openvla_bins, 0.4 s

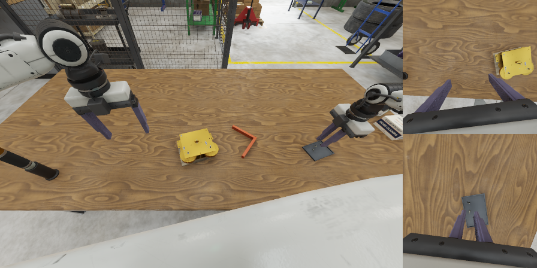R 546 33 619, 1 59 81, 3 81 -59, 24. L -243 -8 453, 0 59 81, 98 -17 12, 110. Base. Head -12 54. Camera 571, 0 -59 -81

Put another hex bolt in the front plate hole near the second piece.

136 135 137 128 138 135 47 128 128 128 128 128 128 220 128 128 128 128 128
